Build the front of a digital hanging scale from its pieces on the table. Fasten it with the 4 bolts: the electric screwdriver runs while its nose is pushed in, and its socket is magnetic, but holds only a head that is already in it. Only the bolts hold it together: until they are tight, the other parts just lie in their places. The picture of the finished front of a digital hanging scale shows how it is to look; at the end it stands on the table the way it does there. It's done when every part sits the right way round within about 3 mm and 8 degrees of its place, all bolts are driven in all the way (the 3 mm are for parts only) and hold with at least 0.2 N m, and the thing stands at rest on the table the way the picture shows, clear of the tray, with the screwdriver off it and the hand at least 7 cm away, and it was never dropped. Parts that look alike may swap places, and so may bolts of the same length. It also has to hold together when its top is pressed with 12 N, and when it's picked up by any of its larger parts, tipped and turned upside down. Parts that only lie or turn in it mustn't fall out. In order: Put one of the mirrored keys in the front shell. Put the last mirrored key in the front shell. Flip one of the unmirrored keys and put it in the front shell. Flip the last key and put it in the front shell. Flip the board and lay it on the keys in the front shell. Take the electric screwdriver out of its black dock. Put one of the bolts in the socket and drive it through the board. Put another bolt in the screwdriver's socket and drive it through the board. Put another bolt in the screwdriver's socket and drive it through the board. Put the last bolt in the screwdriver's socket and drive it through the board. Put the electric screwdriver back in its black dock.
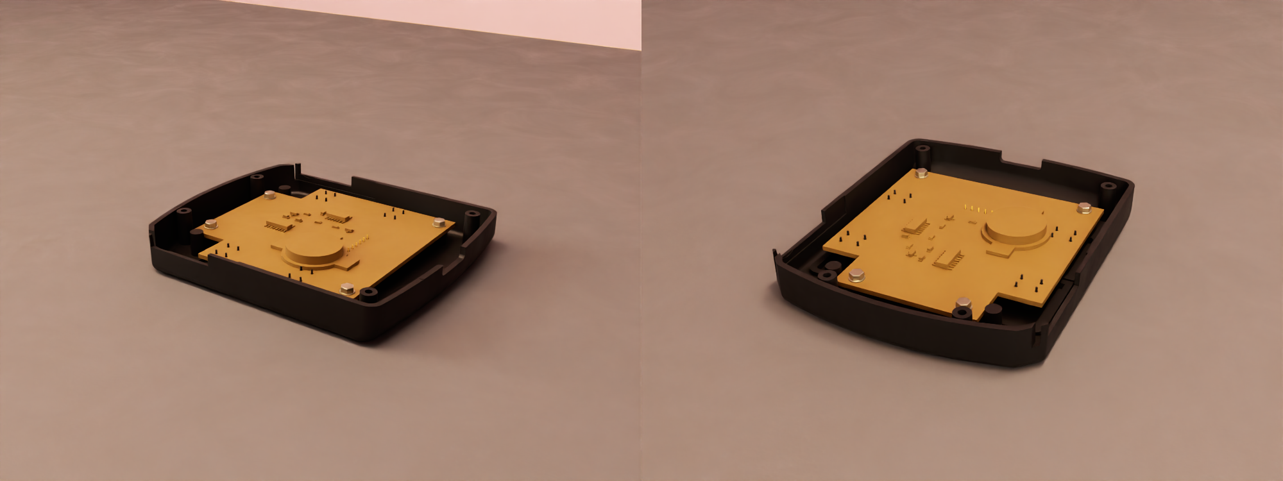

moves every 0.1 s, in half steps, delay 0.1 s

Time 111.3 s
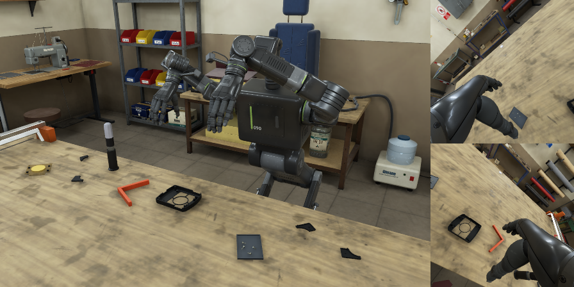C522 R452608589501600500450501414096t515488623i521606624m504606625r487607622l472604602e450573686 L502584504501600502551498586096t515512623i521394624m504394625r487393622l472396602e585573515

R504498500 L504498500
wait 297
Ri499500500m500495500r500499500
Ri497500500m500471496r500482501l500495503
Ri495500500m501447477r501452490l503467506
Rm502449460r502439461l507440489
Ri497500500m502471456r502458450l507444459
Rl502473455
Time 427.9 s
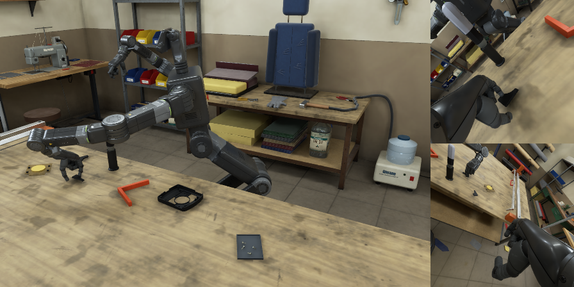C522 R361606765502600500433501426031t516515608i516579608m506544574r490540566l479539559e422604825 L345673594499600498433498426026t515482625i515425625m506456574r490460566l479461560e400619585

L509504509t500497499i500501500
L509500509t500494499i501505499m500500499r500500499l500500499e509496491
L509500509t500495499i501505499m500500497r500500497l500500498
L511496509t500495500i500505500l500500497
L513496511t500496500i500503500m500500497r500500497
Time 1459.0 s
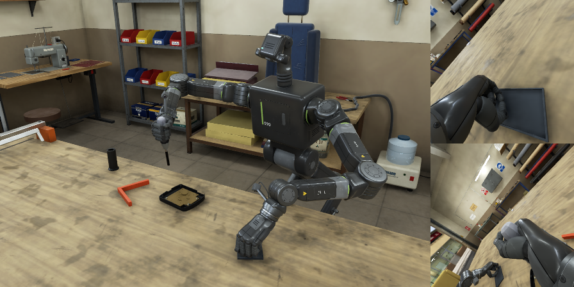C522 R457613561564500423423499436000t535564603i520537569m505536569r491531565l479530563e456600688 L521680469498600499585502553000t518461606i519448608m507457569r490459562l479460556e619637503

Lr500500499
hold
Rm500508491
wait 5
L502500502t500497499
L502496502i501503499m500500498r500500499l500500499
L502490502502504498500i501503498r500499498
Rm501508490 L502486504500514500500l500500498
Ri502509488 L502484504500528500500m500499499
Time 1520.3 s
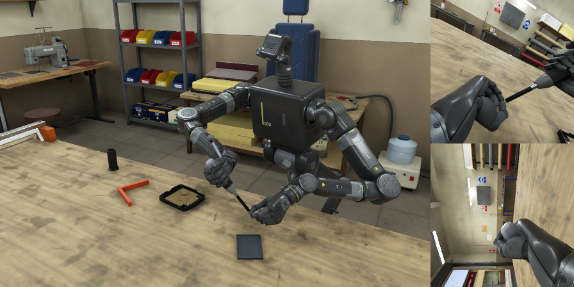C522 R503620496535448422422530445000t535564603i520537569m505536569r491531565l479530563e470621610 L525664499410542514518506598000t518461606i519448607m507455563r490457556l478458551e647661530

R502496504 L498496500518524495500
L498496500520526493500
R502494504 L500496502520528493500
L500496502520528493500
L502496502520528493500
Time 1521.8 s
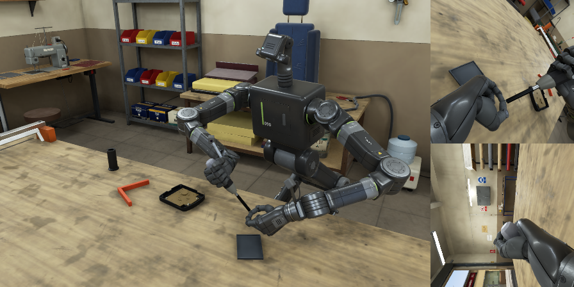C522 R503619496534447422422531445000t535564603i520537569m505536569r491531565l479530563e470621610 L525664499450527582570456557000t519461606i519449607m507455563r490457556l478458551e638636508

R504496504 L498498502518526495500t501495497
L498500502518526495500t501494497
L498500502518524495500t500494497i501505498
R500496502m500508491 L498500502516520495500
L498500502510512497500
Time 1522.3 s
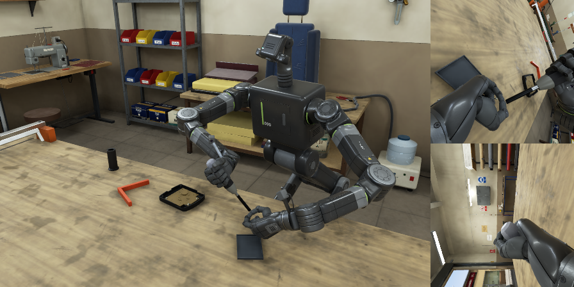C522 R503620496534447422422531445000t535564603i520537569m506536569r491531565l479530563e470621610 L525664499470514594577445533000t519460606i519450607m507455563r490457556l478458551e626641506

Lt500494497
Rm499508491
hold
hold
hold
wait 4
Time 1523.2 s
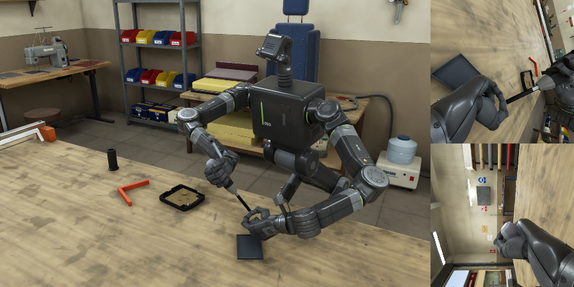C522 R503620496534447422422531445000t535564603i520537569m505536569r491531565l479530563e470621610 L525665499475510596578443526000t519459607i519450607m507455563r490457556l478458551e622642506

hold
hold
hold
Rm500508490
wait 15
Rm501508491
hold
hold
hold
hold
Rm500508491
hold
hold
Rm499508491
hold
Lt499494497
Lt499496498i500503498
Lt499497498i500502499m500500501r500500501
Lm500501502r500500502l501501501
Lt499498499i500501499m500501503r500501503l501501502
Lm500501503r500501503l501501503
Rm500508490 Lm500500503r500501503l500501503
Lt500499499m500500503
Lm500500503r500501502l500501502
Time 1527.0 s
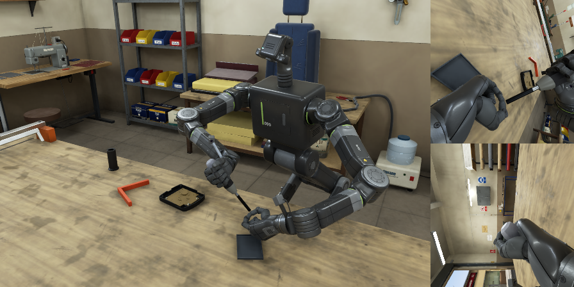C522 R503620496534447422422531445000t535564603i520537569m505536569r491531565l479530563e470621610 L525665499475510596578443526000t518459606i519449607m507456567r490459560l479460555e622642506

Rl498511484 Li500501500m500500503
Lr500500502l501500502
hold
R498494504l499511484 Lr500500501
R496490504 Lm500500501
R492486505
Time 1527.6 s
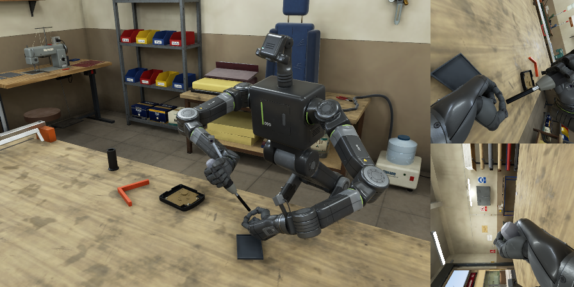C522 R503619496534447422422531445000t535564603i520537569m505536569r491531565l479530563e470621610 L525665499475510596578443526000t518459606i519449607m507456570r490459563l479460557e622642506

R489484507e494486504
R487480507
R487476507
R490478505
hold
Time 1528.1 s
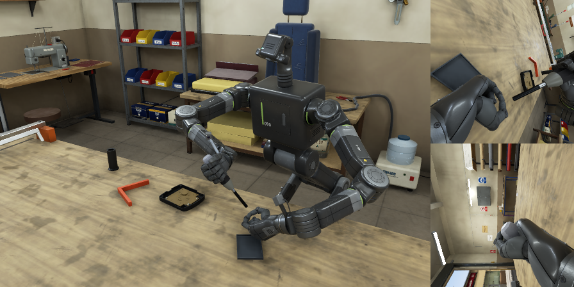C522 R500616497534447422422531445000t535564603i520537569m505536569r491531565l479530563e468619612 L525665499475510596578443526000t518459606i519449607m507457571r490459563l479460557e622642506

hold
hold
Rr499511487
hold
hold
hold
hold
Rl499511484
hold
Ri502509488m501508491
hold
Rr499512488
Rm500508491
Ri501509488
hold
hold
hold
Rm499508491
hold
hold
hold
hold
hold
hold
hold
Ri501509488
Rr498511488
hold
hold
hold
hold
Rm500508491
hold
hold
hold
Rr499512488
hold
hold
hold
hold
Rm501508490
hold
hold
hold
hold
Rm500508491
hold
hold
Rm499508491
hold
hold
hold
hold
hold
hold
hold
hold
hold
hold
Rm500508490
hold
hold
hold
hold
hold
hold
hold
hold
hold
hold
hold
hold
hold
hold
hold
hold
Rm501508491
hold
hold
hold
Rm500508491
hold
hold
hold
Rm499508491r498512488
hold
hold
hold
hold
hold
hold
hold
hold
Rm500508490
hold
Rr499512488
hold
hold
hold
hold
hold
hold
hold
hold
hold
hold
hold
hold
Rm501508491
hold
hold
hold
hold
Rm500508490
hold
hold
Rm499508491
hold
hold
hold
hold
hold
hold
hold
hold
hold
hold
Rm500508490
hold
hold
hold
hold
hold
hold
hold
hold
hold
hold
hold
hold
hold
hold
hold
hold
Rm501508491
hold
hold
hold
hold
Rm500508491
hold
hold
Rm499508491
hold
hold
hold
hold
hold
Rm500508490
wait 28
Rl500511484
hold
hold
Rm501508491l499511484
hold
hold
hold
hold
Rm500508491
hold
hold
Rm499508490
hold
hold
Rl498511484
hold
hold
hold
hold
Rl499511484
hold
hold
hold
Rm500508491
hold
hold
hold
hold
hold
hold
hold
hold
hold
hold
Rr498512488
hold
hold
Rm501508490
hold
hold
hold
Rl500511484
Rm500508490
hold
Rl499511484
Rr499512488
Rm499508491
hold
hold
hold
hold
hold
hold
hold
hold
Rm500508490l498511484
hold
Rl499511484
hold
hold
hold
hold
hold
hold
hold
hold
hold
hold
hold
hold
hold
hold
Rm501508490
hold
hold
R497496510502500502500 L502496502496500502500t500500499i500499500m499500501r500500501l500500501
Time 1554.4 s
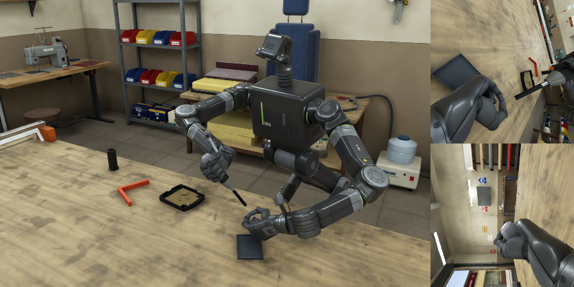C522 R500615497534447422422531445000t535564603i520537569m506536569r491531565l479530563e468618612 L525665499475510596578443526000t518459606i519449607m507457571r490459563l479460557e622642506

R491496517504498504500 L502496500490502505500t500503500i500495500m499500502r500500502
R480494533506498506500m500508491e476482530 L502496498479502511500t500506500i499492500l500500502
R471490546507496511500 L502496498471502516500t500506500i499492500m500500502r500500502
R460488563509494517500e457464567 L502496496459504519500l500501501
R451488577511494521500m499508491 L502496494450504521500
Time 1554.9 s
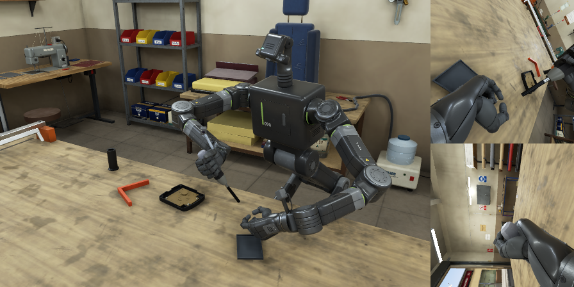C522 R496615503538452421422528445000t535564603i520537569m506536569r491531565l479530563e463616618 L525665498475522594582454533002t518465606i519441607m506457574r490459566l479460559e623641506

R444488586511492521500e453458599 L503496492445506518500
R444490588510492523500 L504498494441504516500
R444490586510492523500e467462604 L504496494439506512500
R446492587510492525500 L504496494439506508500
R444492588510492525500 L502496496440506502500
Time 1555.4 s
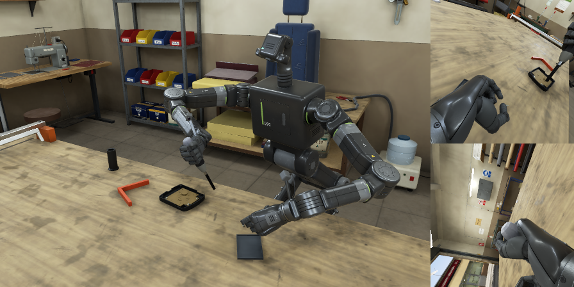C522 R483614523550467420421519442000t535564603i520537569m505536569r491531565l479530563e453607641 L526665496474560576589483543003t518466606i518440607m506457574r490459566l479461560e630638506

R440492590510492525500 L502496498440504496500
R440490590510492525500m500508490e498490614 L502496500438504492500
R444490590510492525500 L502498498441504486500
R450492581508492523500 L500500498445506482500
R455496573507494520500 L500502498451506481500
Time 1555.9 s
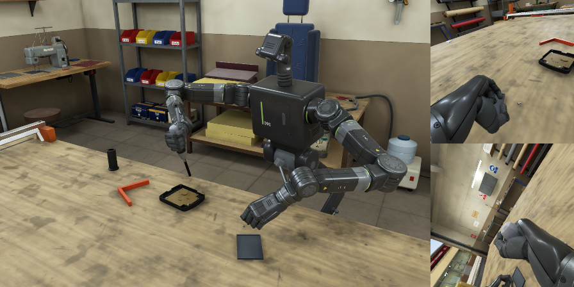C522 R470613544560484421421508439000t535564603i520537569m505536569r491531565l479530563e451603668 L527666493481590539590500543003t518466606i518440607m506457574r490459566l479461560e634632505

R460498561507494518500e515544571 L498500498457504481500
R467498550505496516500e514532555 L500498498465502484500
R471498540505498512500 L500498500473502486500
R480496533503498510500 L502498500479502489500
R486494529503496510500 L502502500481502489500
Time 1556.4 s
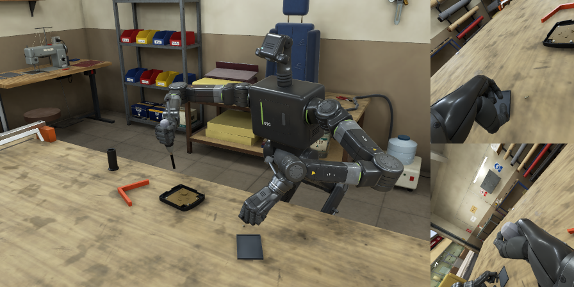C522 R461614556563495423423502437000t535564603i520537568m505536569r491531565l479530563e455610685 L527666492494599512591501540003t518466606i518440607m506457574r490459566l479461560e630630504

R490498525503496508500 L504502498485502489500
R495498518 L502500500490502493500
R499498510 L502500500496500496500
L502498502498500500500
L502498500
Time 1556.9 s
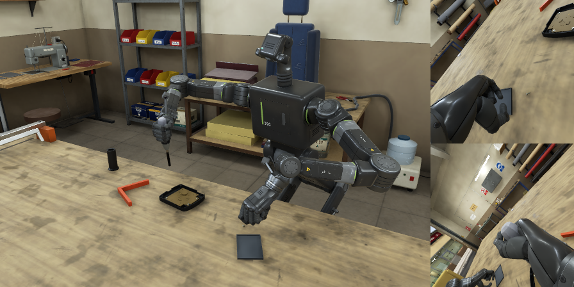C522 R458614562564499424424499436000t535564603i520537568m505536569r491531565l479530563e456602689 L527667492502600501592498539003t518466606i518440607m506457574r490459566l479461560e628630503

hold
hold
R502496500
hold
R502496500502500502500
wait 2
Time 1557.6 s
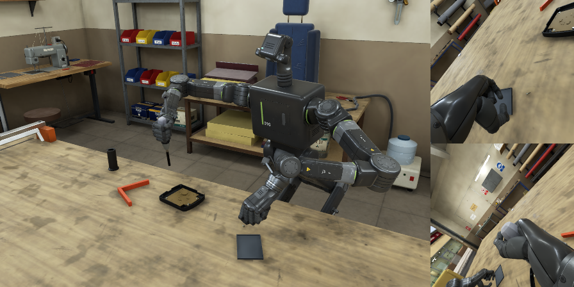C522 R458614562565499424424499435000t535564603i520537568m505536569r491531565l479530563e456602689 L527667491501600501592498539003t518466606i518440607m506457574r490459566l479461560e628630503

hold
hold
hold
Rm501508491
R504498500500500502500
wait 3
R502496502m500508491
hold
hold
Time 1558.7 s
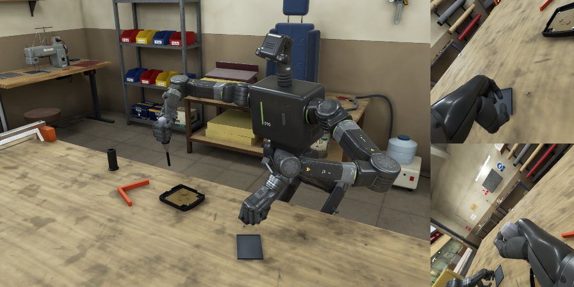C522 R458614561565499424424498435000t535564603i520537568m506536569r491531565l479530563e456602689 L527667491501600501592498539003t518466606i518440607m506457574r490459566l479461560e628630503

hold
Rm499508490
hold
Ri501509489
hold
hold
hold
hold
hold
hold
hold
Rm500508491
hold
hold
hold
hold
hold
hold
hold
hold
hold
Rm501508490
hold
hold
hold
hold
hold
Rm500508491
hold
hold
Rm499508490
hold
hold
hold
hold
hold
hold
hold
hold
hold
Ri501509488m500508491
hold
hold
hold
hold
hold
hold
hold
Rm501508490
hold
hold
hold
hold
hold
Rm500508491
hold
hold
Rm499508490
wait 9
Rm500508491
hold
hold
hold
hold
hold
hold
hold
hold
Rm501508490
Ri502509488
hold
Rr498512488
hold
Rm500508491
hold
hold
hold
Rm499508490
Ri501509489
hold
hold
hold
hold
hold
hold
Rr499512488
hold
hold
Rm500508491
hold
hold
hold
hold
hold
hold
hold
hold
Ri501509488
hold
Rm501508490 L498498498
L491498491500498500500
L481498479500494498500
L470500468500492498500
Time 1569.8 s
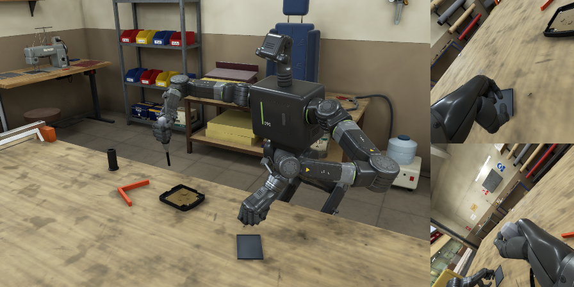C522 R458614562565499424424498435000t535564603i520537568m506536569r491531565l479530563e456602689 L526667490501600501592498540003t518466606i518440607m506457574r490459566l479461560e627631503

L465500462502492498500
L465502460502492498500
Rm500508491 L470500466500492498500
L478502474498494498500
L487500487498496500500
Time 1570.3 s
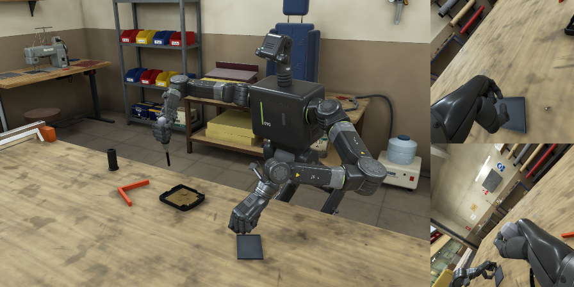C522 R458614561565499424424498435000t535564603i520537568m506536569r491531565l479530563e456602689 L518668482504600503589496546003t518466606i518440607m506457574r490459566l479461560e617633502

Rm499508490 L494498494
hold
hold
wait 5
B497499500
B487496499
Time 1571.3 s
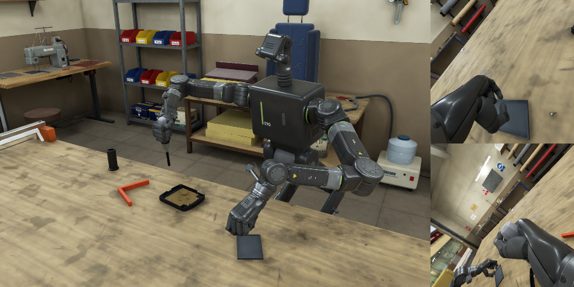C522 R458614562565499424424498435000t535564603i520537568m505536569r491531565l479530563e456602689 L516668480503600502588496547003t518466606i518440607m506457574r490459566l479461560e614633502

B473491498
L505492508500500500500 B462487497
Rm500508491 B461486497
B470490498
hold
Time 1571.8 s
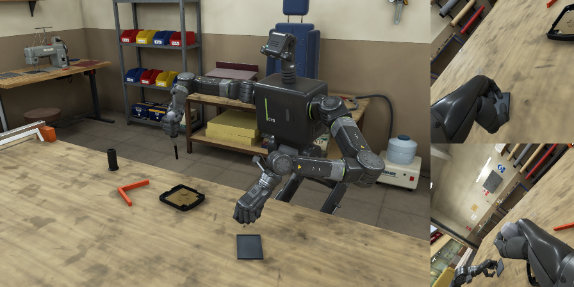C522 R466613578564499423423497436000t535564603i520537568m505536569r491531565l479530563e463602703 L524667496503600502588496546003t518466606i518440607m506457574r490459566l479461559e621633514

hold
hold
hold
hold
hold
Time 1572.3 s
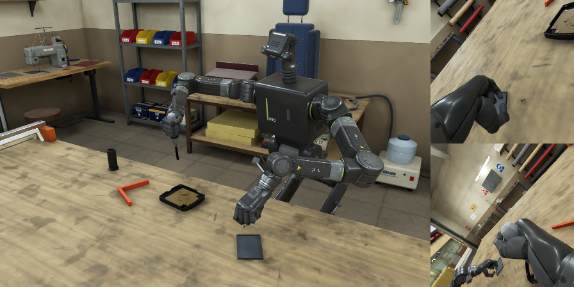C522 R465615577564499423423499436000t535564603i520537569m505536569r491531565l479530563e465602705 L523669495504600503588495546003t518466606i518440607m506457574r490459566l479461559e621633517

hold
L500500498
hold
hold
Rm501508490
